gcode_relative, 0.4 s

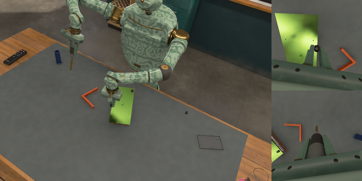R 471 -316 1047, 30 0 -95, -1 -100 0, 33. L 585 71 894, 0 0 -100, 26 -97 0, 15. Base. Camera 1312 567 1930, -63 -30 -71, -51 85 9

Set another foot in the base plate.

T1 G91 G1 X0.0 Y0.0 Z0.0 A0.0 B0.0 C0.0 S23.4
T2 G91 G1 X5.1 Y10.2 Z-24.1 A0.4 B-0.3 C0.0 S11.5
